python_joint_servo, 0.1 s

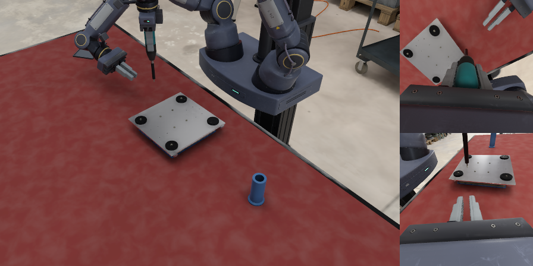R joints 7 56 -20 71 46 99 38, 493 -169 95, -33 87 -36, 94 35 0, 12. L joints -40 42 1 66 -16 86 8, 462 -65 259, 0 0 -100, -58 -81 0, 35. Torso joints 430. Base. Camera 1029 912 872, -46 -58 -67, -79 62 0
right.servo_j([0.128, 0.978, -0.347, 1.240, 0.802, 1.732, 0.660])
right.gripper.move(0.012)
left.servo_j([-0.698, 0.735, 0.012, 1.145, -0.275, 1.496, 0.137])
left.gripper.move(0.035)
torso.move(0.430)
base.move(0.000, 0.000, 0.000)

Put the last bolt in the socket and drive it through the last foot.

right.servo_j([0.122, 0.930, -0.409, 1.194, 0.709, 1.707, 0.665])
left.servo_j([-0.664, 0.629, 0.007, 1.276, -0.280, 1.465, 0.108])
left.gripper.move(0.001)
